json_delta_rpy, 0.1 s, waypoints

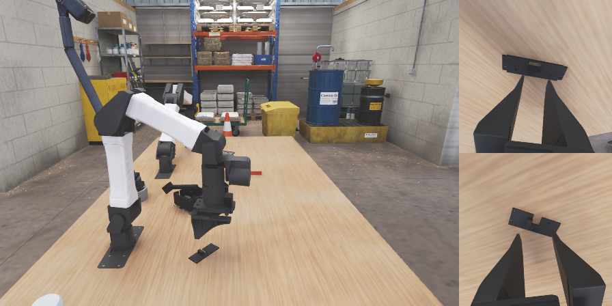R 286 -336 68, 0 1 -100, 17 99 1, 40. L 126 700 42, 15 11 -98, -64 77 -1, 30. Camera 368 -1014 498, 0 96 -30, 100 -1 -1

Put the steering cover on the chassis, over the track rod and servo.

{"right": {"position": {"x": 0.1, "y": 0.0, "z": 0.0}, "rotation": {"roll": 0.0, "pitch": 0.6, "yaw": -0.2}}, "left": {"position": {"x": 3.1, "y": 1.8, "z": -6.9}, "rotation": {"roll": -0.7, "pitch": 0.1, "yaw": 0.5}}}
